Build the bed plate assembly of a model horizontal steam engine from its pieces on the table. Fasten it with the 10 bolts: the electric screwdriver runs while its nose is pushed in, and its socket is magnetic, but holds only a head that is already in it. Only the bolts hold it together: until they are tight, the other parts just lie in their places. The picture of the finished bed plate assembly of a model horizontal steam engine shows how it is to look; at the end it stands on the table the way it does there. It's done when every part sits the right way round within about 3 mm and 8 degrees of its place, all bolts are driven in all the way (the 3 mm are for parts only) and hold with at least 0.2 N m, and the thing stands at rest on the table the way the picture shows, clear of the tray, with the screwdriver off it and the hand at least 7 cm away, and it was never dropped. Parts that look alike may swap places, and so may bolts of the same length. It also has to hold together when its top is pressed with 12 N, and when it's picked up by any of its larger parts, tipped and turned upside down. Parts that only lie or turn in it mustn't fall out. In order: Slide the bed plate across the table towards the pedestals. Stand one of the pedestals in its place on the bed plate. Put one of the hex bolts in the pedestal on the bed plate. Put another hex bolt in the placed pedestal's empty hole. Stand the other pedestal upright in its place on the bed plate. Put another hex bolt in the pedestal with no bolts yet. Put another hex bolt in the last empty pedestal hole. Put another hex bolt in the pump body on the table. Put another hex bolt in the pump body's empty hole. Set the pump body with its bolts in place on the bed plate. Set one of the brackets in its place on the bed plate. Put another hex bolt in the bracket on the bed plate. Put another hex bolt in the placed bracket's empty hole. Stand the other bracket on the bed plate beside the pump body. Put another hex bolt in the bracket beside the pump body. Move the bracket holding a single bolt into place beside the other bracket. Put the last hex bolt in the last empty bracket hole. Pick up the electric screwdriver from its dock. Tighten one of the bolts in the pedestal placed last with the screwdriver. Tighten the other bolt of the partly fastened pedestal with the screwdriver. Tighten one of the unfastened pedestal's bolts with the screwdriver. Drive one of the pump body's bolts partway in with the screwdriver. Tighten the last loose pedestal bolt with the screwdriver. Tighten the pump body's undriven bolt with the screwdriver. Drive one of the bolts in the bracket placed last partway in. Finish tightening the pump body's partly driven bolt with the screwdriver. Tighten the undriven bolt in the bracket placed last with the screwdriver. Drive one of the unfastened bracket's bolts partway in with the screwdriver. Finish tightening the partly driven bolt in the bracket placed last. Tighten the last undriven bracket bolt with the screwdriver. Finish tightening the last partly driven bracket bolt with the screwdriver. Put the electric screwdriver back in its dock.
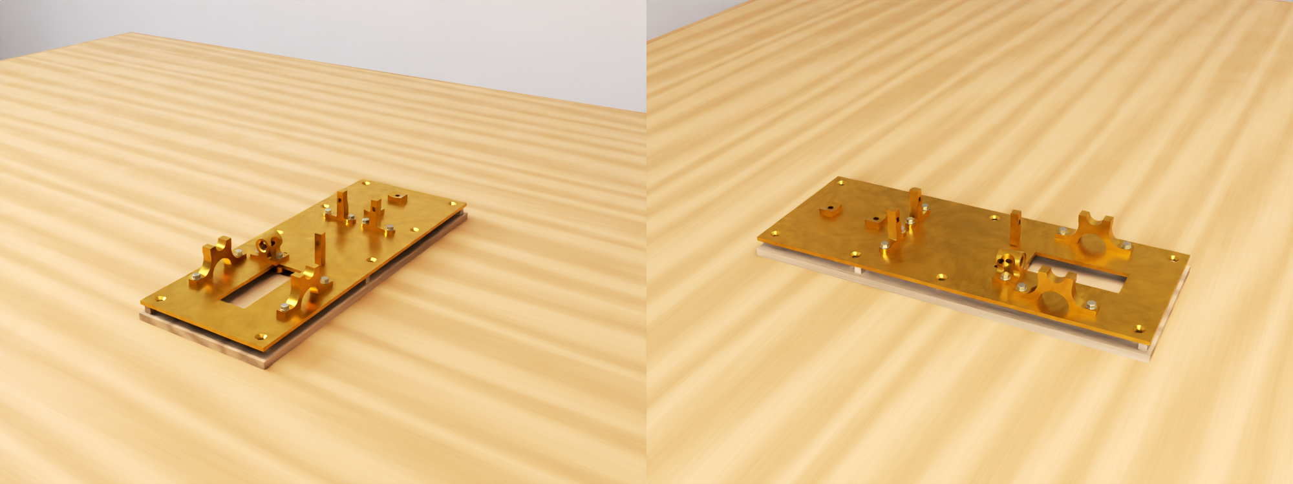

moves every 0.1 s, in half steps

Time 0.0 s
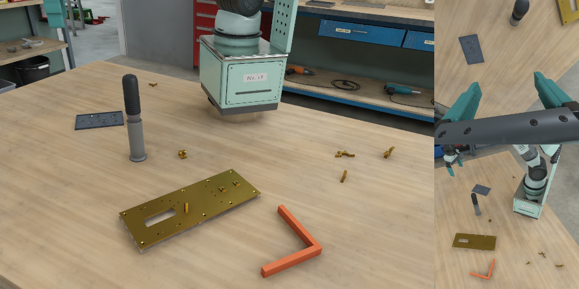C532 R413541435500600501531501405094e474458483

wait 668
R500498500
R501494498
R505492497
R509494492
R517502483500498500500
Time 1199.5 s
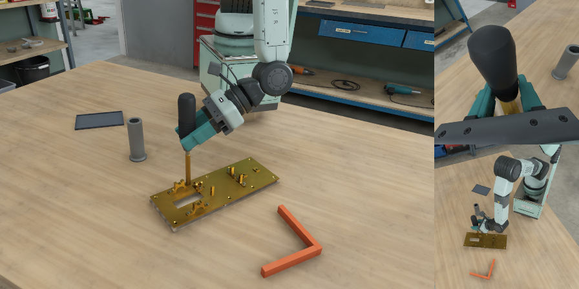C532 R482591397420554474468499595042e519483438

R504470498500498500500
R509464492500492500500
R516466487500486500500
R523476482500482500500
R528486479499478502500
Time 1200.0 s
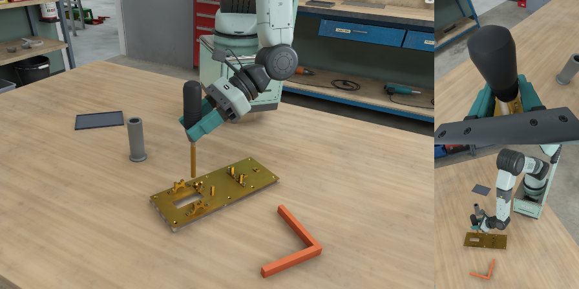C532 R485583394423554467460498592042e520476443

R525494479499480502500
R520500483500484500500
R511504491500490500500
R505508497
R503510500
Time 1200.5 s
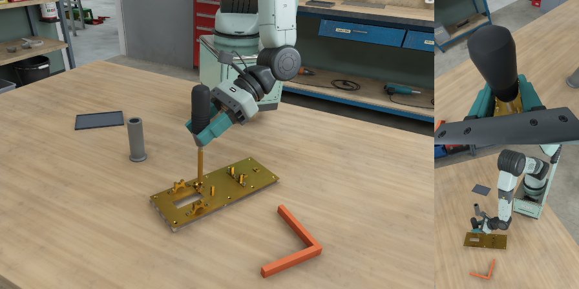C532 R490584390427554457449499586042e521477443

R500508500
R500506500
R500504500
hold
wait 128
R500498503
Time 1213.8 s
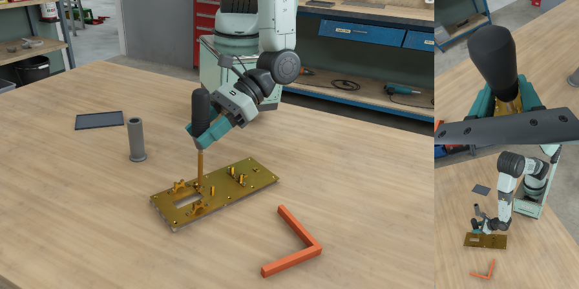C532 R490586390427554458449499586042e521478442

R499498507
R501498508
R501500508
R502504504
R502510501
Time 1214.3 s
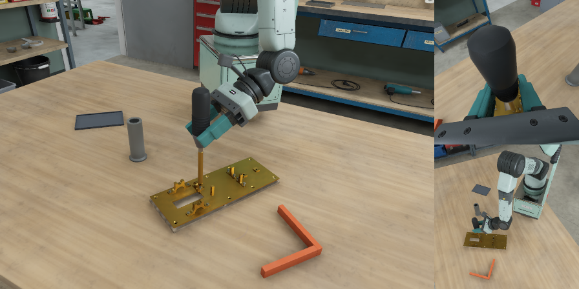C532 R490586392427554457449499586042e522478442

R500510500
R500510500
R500506500
R500504500
hold
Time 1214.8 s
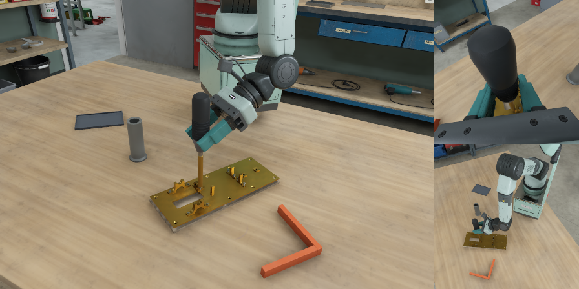C532 R490589392427553458449499586042e522480440

R500500503
hold
hold
R500500500
R500502500
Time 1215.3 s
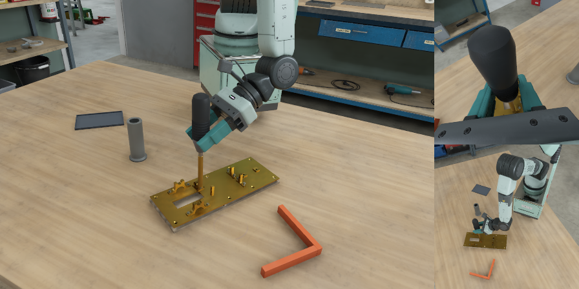C532 R490589392427554457449499586042e522480440

hold
R500502500
hold
hold
hold
